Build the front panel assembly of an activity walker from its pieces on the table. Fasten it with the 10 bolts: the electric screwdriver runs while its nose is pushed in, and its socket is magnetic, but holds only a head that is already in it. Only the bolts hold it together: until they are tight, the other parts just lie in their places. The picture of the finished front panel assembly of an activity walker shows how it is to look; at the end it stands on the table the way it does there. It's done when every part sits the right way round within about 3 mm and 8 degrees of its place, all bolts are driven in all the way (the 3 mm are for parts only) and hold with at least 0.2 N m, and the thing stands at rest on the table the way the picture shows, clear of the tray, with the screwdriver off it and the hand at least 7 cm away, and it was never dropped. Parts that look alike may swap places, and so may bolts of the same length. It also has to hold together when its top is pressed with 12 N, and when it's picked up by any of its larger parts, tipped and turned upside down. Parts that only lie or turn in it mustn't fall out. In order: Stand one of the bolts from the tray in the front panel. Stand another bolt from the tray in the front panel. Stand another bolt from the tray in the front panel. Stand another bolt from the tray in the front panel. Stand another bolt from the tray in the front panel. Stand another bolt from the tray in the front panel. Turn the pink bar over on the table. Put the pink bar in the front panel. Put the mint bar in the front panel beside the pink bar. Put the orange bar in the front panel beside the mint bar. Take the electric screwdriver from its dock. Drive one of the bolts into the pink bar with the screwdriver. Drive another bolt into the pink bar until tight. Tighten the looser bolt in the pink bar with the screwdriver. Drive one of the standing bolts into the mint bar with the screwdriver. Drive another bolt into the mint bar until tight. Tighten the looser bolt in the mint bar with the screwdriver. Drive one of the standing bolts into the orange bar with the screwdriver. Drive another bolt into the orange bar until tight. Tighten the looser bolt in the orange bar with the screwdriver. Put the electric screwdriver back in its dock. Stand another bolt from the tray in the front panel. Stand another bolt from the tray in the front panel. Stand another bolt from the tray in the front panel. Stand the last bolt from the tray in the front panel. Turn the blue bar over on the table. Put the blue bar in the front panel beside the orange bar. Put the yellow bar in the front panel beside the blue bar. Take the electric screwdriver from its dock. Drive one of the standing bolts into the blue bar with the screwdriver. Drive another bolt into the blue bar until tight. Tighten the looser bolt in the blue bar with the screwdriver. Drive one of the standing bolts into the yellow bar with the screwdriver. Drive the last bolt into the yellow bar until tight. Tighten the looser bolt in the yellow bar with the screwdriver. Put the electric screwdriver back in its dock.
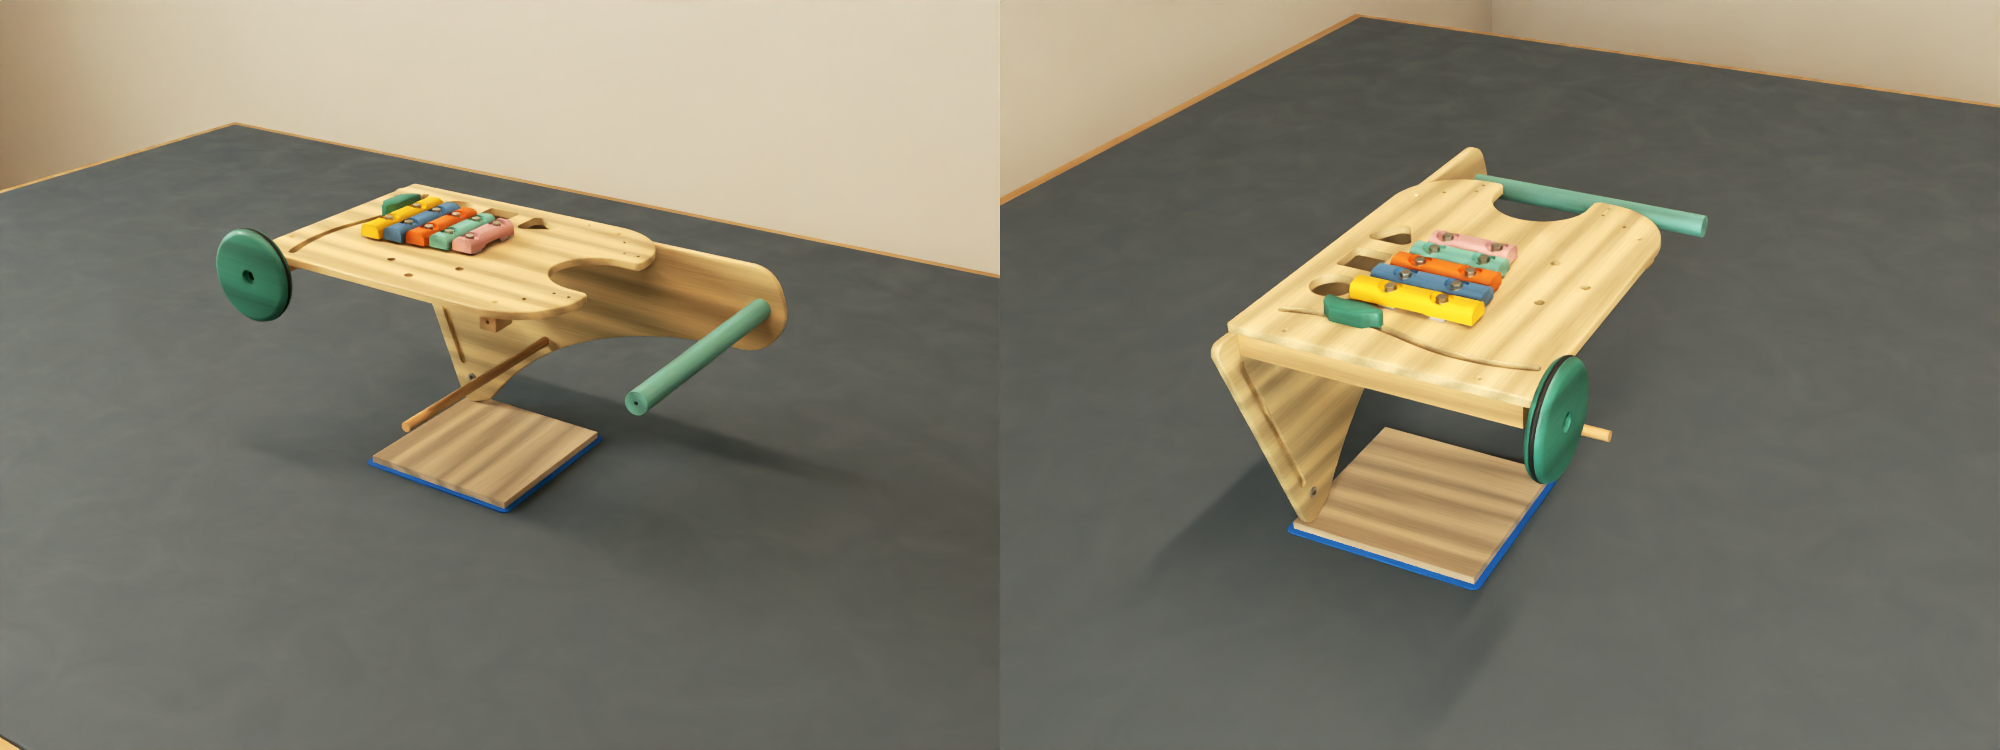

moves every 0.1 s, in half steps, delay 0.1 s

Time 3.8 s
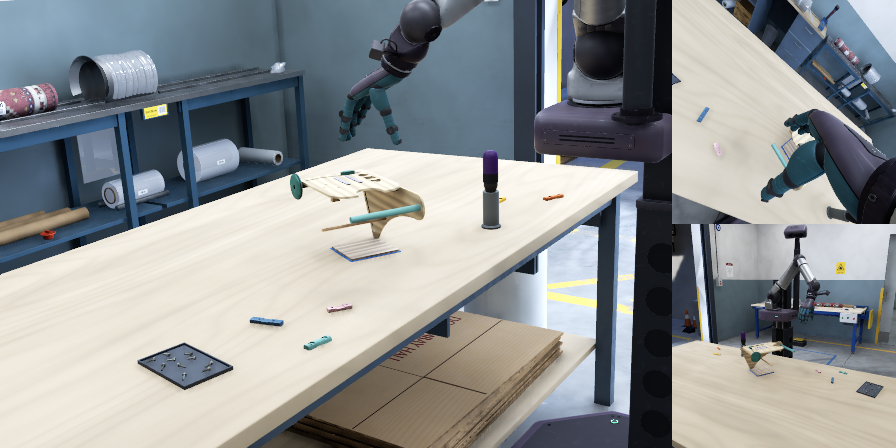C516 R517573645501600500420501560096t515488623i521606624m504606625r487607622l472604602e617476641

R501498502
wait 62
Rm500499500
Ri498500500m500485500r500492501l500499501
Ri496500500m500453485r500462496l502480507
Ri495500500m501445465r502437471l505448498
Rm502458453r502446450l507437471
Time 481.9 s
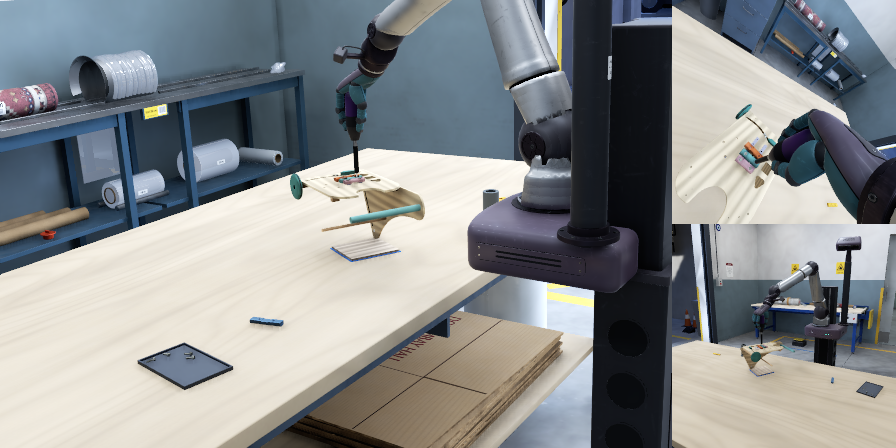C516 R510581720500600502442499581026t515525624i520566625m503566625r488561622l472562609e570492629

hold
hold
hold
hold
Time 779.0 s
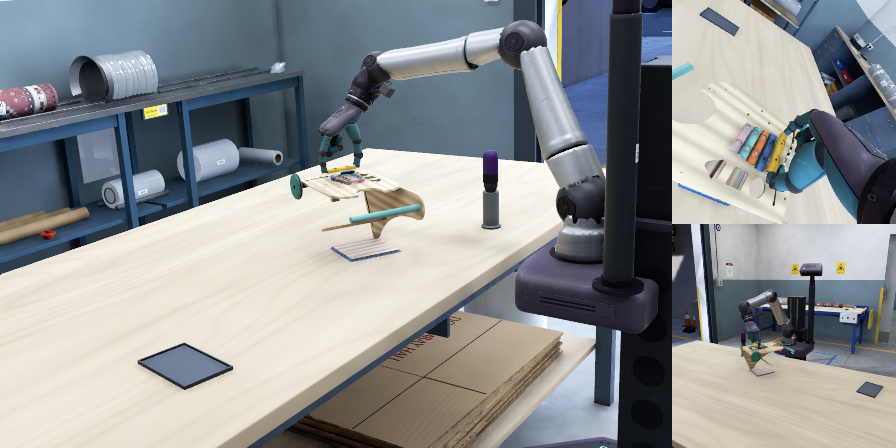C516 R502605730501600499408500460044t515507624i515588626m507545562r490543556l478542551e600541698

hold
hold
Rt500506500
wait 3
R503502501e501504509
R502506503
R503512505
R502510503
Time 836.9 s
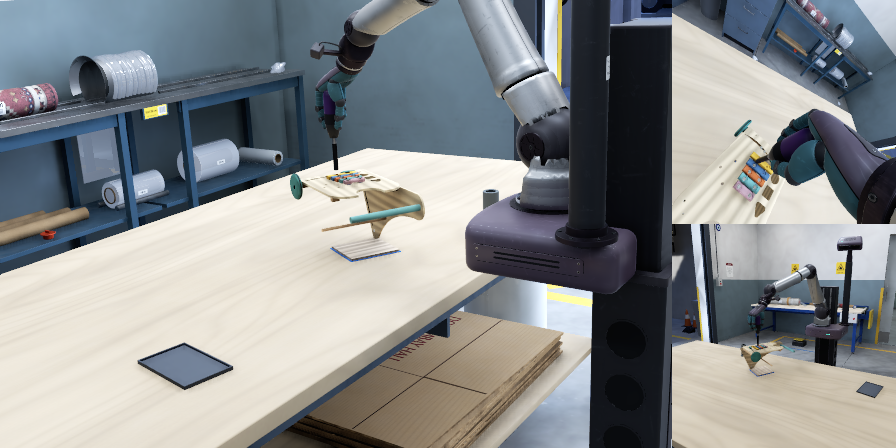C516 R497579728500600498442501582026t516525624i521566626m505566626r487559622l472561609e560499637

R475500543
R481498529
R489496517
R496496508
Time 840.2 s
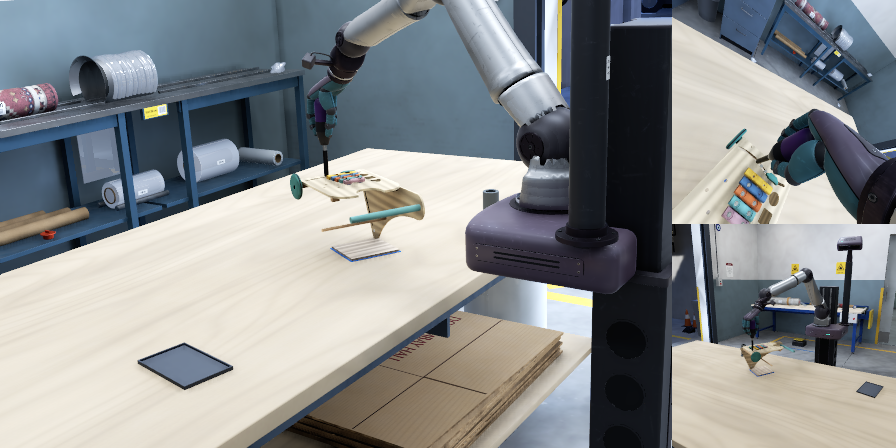C516 R493585734498600499442500582026t515525624i521566626m504566625r487559622l472561609e556504643

hold
Rt504535486
hold
hold
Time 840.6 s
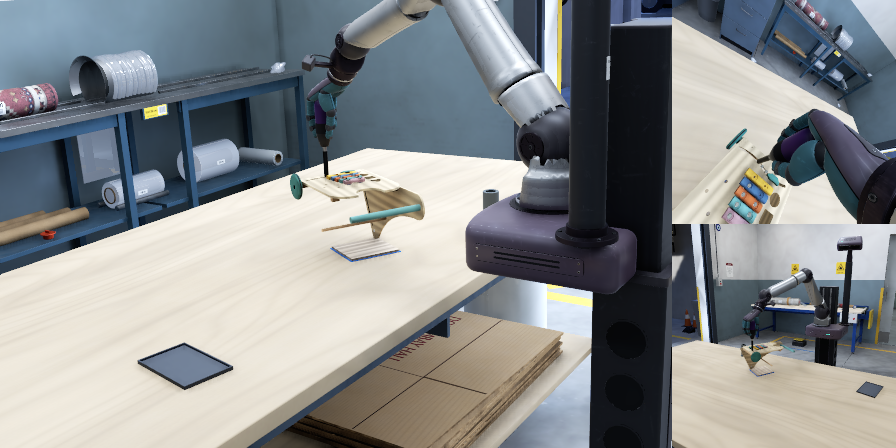C516 R493586734498600499442500582026t514525624i521566626m504566625r487559622l472561609e556504643

R503504498
R503500498
R503498498t505535486
R503498498
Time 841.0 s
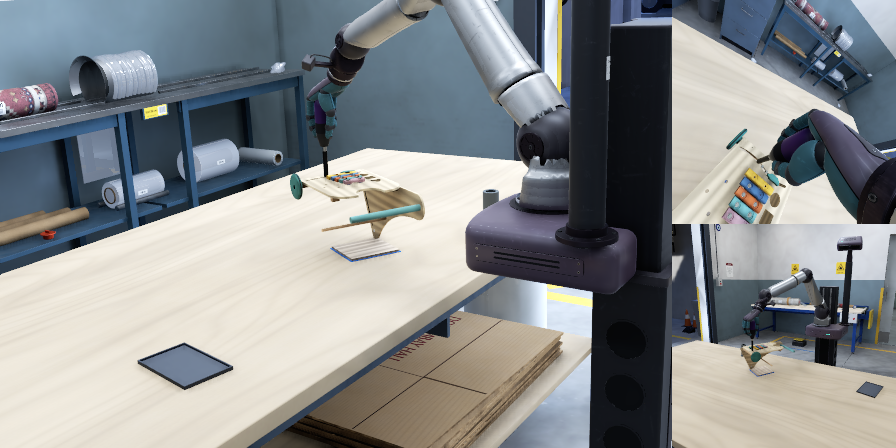C516 R493586734498600499442500582026t514525624i521566626m504566625r487559622l472561609e556504643

hold
hold
R503500498
hold
hold
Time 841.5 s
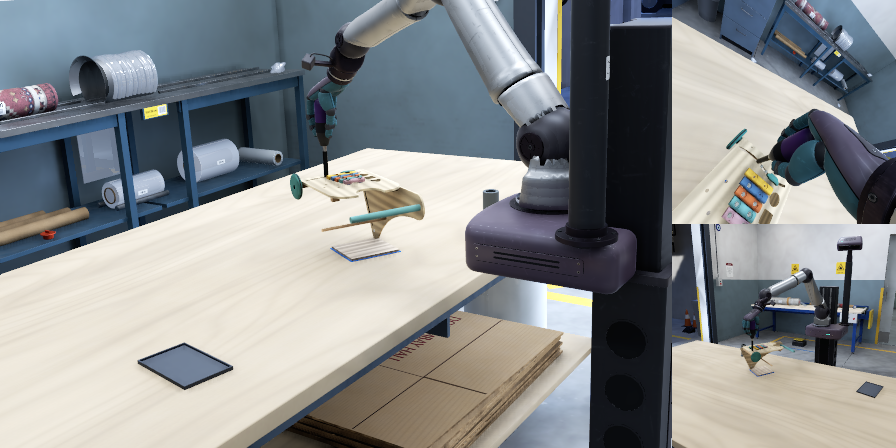C516 R493586734498600499442500582026t514525624i521566626m504566625r487559622l472561609e556504643

hold
hold
R502490499e491500494
R501472497
R512456492502500499500
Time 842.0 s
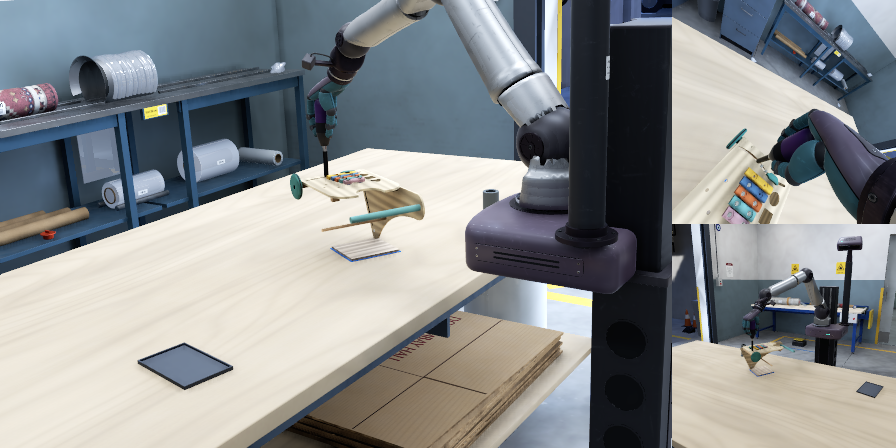C516 R493585734499600499442500582026t515525624i521566626m504566625r487559622l472561609e556504642

R529448486502500499500
R549458477
R560474475499500498500
R558484476
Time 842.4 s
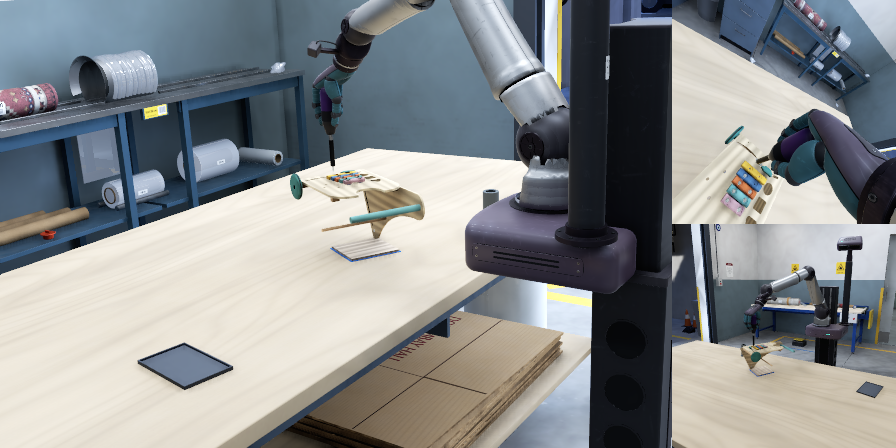C516 R498578732499600500442500582026t515525624i521566626m504566625r487559622l472561609e559500638

R549490480
R535492484
R522496490
R513496494
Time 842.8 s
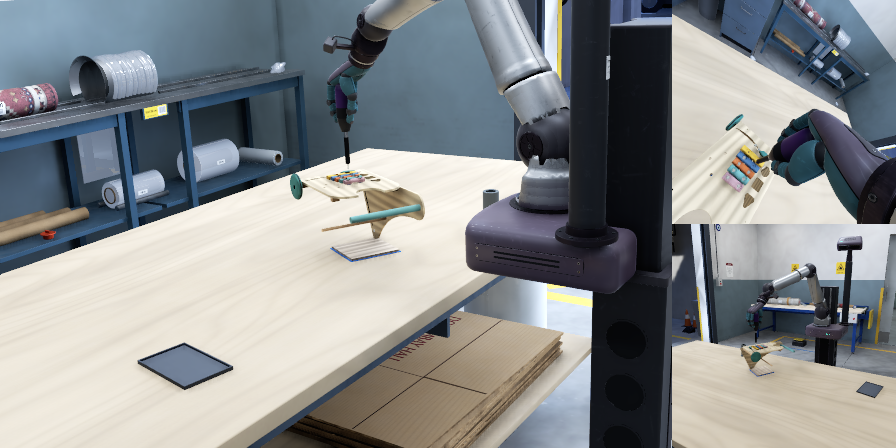C516 R506577728500600499442500582026t515525624i521566626m504566625r487559622l472561609e565496634

hold
hold
hold
hold
Rt505535486
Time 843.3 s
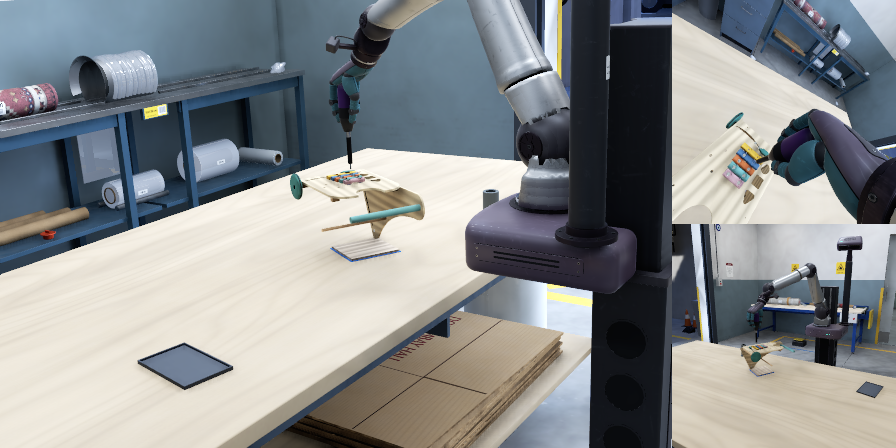C516 R507577728500600499442501582026t515525624i521566626m504566625r487559622l472561609e565496634

hold
hold
Rt504535486
hold
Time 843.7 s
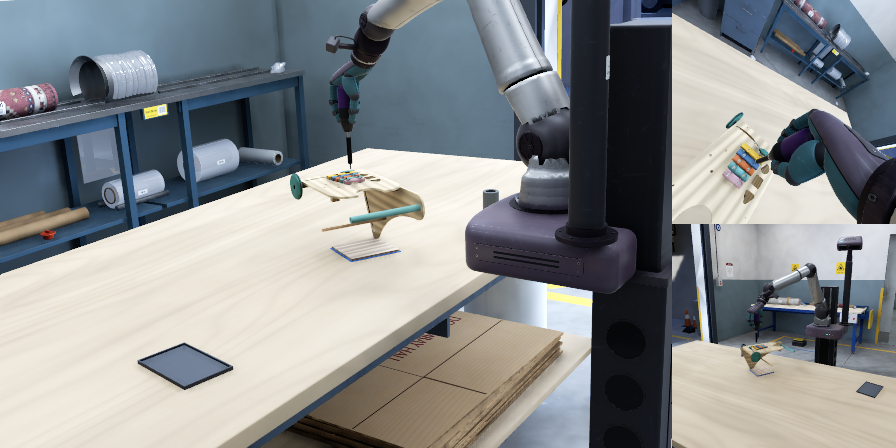C516 R507577728500600499442501582026t516525624i521566626m504566625r487559622l472561609e565496634

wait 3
R502500496t503535486
R501506494
R500512493
R499512496
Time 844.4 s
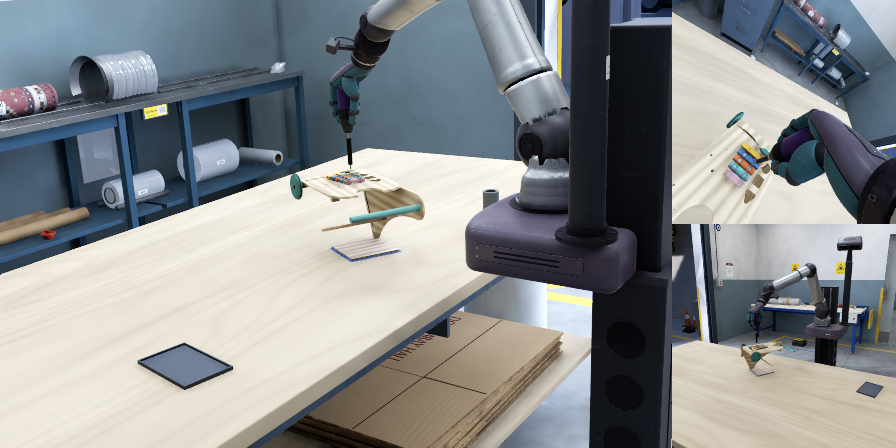C516 R507578728500600499442501582026t515525624i521566626m504566625r487559622l472561609e565496634

R502510499
hold
R503502501
R502500499
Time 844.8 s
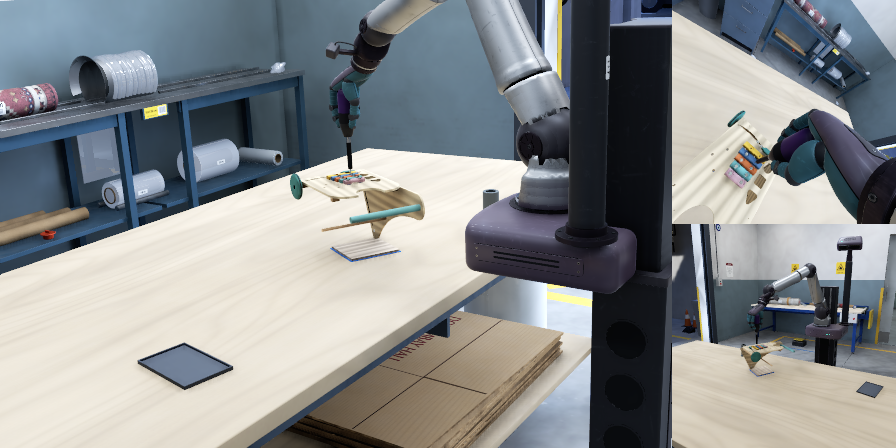C516 R507580728500600499442501582026t515525624i521566626m504566625r487559622l472561609e565496634

hold
R501498497
R502498496
R503498498
hold
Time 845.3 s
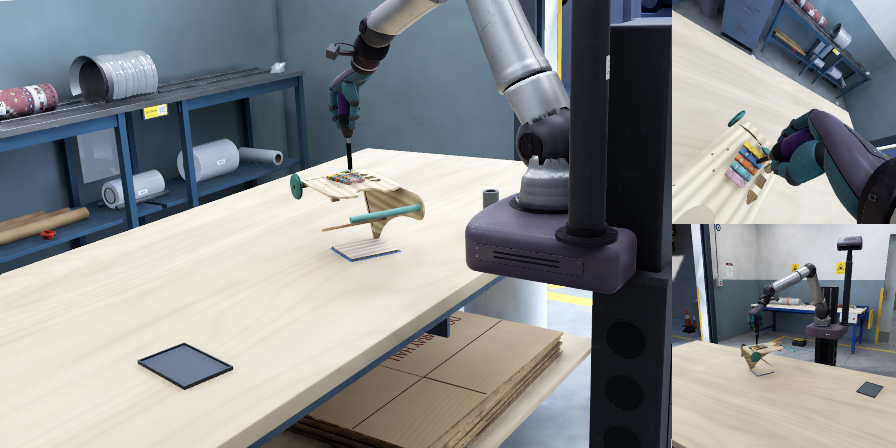C516 R506580727500600499442501582026t515525624i521566626m504566625r487559622l472561609e565496634

R501496502
hold
R500498500
R501498497
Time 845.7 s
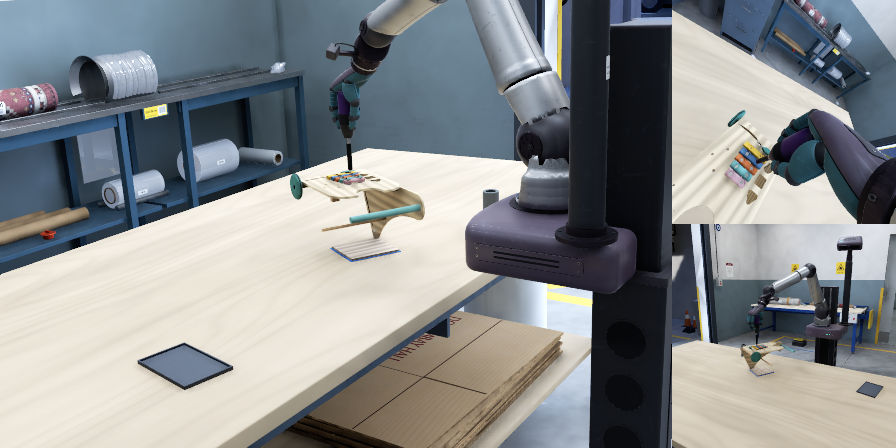C516 R506580728500600499442501582026t515525624i521566626m504566625r487559622l472561609e565496635

R502498496
hold
R506496498
R504496499
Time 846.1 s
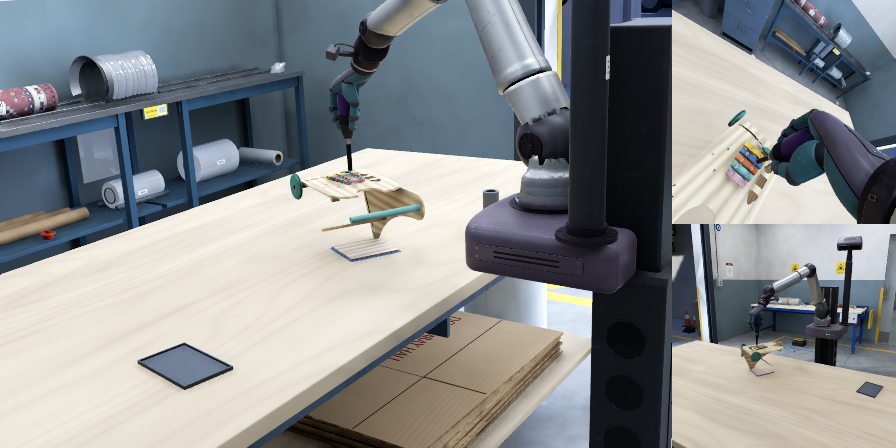C516 R506581727500600499442501582026t515525624i521566626m504566625r487559622l472561609e565496634

hold
R500498500
hold
hold
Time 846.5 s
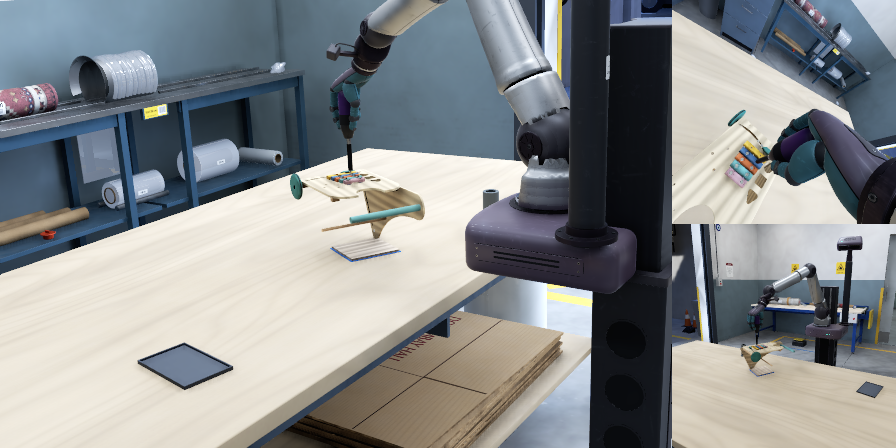C516 R507581727500600499442501582026t515525624i521566626m504566625r487559622l472561609e565496635

R502496499
hold
hold
hold
hold
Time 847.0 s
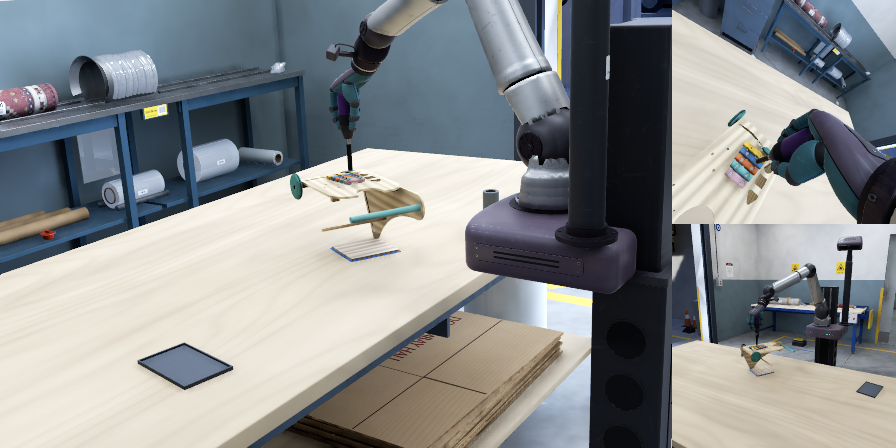C516 R507581728500600499442501582026t515525624i521566626m504566625r487559622l472561609e565496635

hold
hold
hold
hold
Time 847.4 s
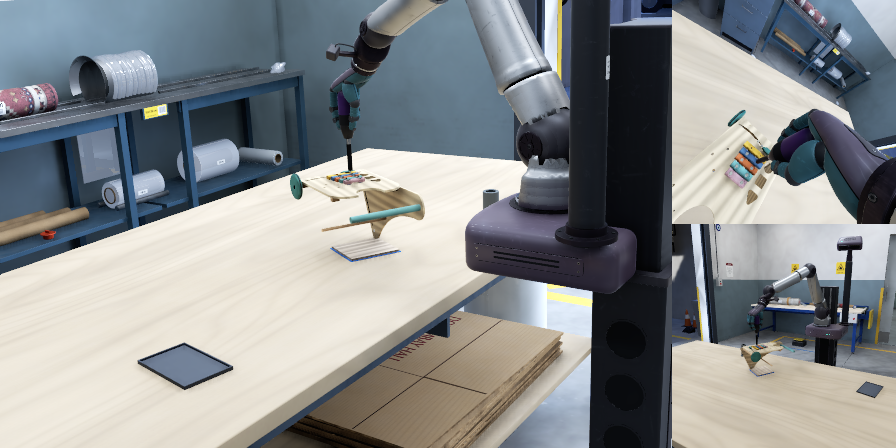C516 R507581728500600499442501582026t515525624i521566626m504566625r487559622l472561609e565496635

hold
R502500496
R502502496t503535486
R502502496m501489496
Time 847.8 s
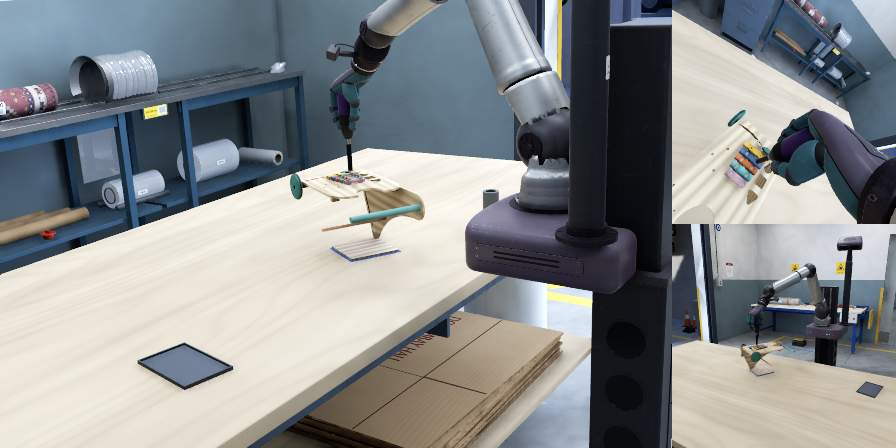C516 R507581728500600499442501582026t515525624i521566626m504566625r487559622l472561609e565496635

R502502499
hold
R500500500
hold
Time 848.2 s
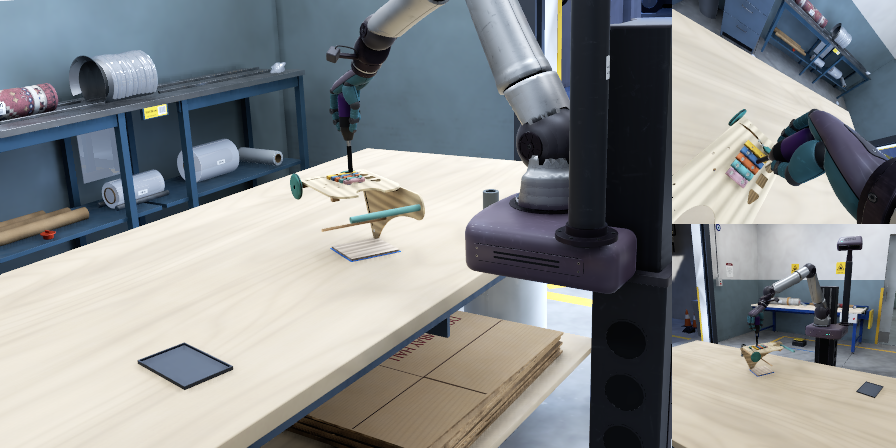C516 R507582727500600499442501582026t515525624i521566626m505566625r487559622l472561609e565496635

R501498497
R503498498
R505498497
R504498499
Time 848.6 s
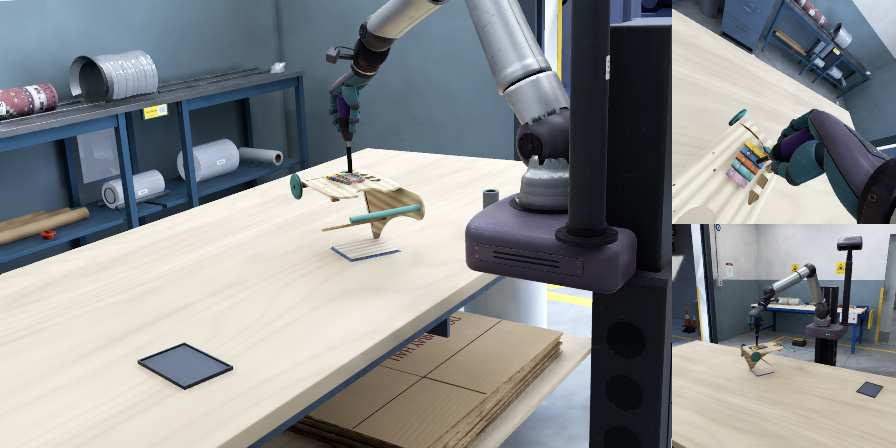C516 R507582727500600499442501582026t515525624i521566626m505566625r487559622l472561609e565496635

R503498501
R500498500
R499498498
R501498497
